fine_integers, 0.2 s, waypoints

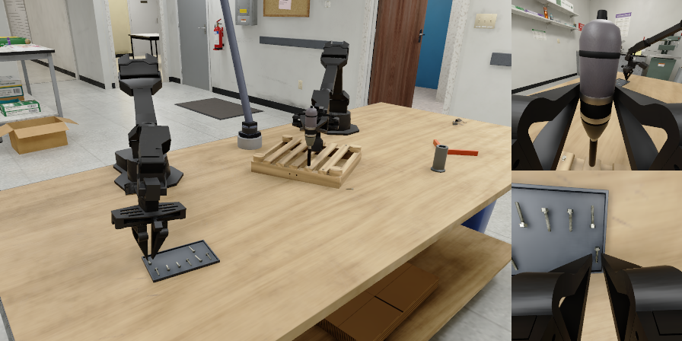R 492 -676 25, 1 -14 -99, -10 -99 14, 11. L 405 -85 179, 54 -84 2, -84 -54 0, 35. Camera 1199 -961 512, -71 59 -37, 64 77 0
49218,-67597,2518,30003,-1519,225,1056,40490,-8545,17936,15988,-8808,16278,3501

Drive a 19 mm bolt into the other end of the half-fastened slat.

49225,-67519,2469,30060,-1375,170,1056,40488,-8538,18017,15923,-8727,16312,2525
